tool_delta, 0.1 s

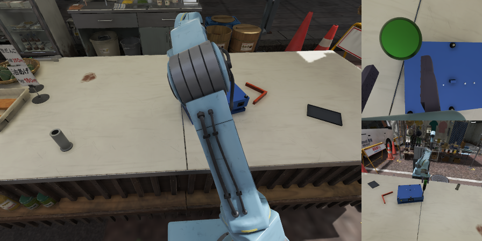R 15 345 724, -6 78 62, 83 -31 47, 59. Base. Camera 607, 0 72 70, 100 0 0

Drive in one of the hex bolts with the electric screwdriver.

R502503504504508509501 B500500500
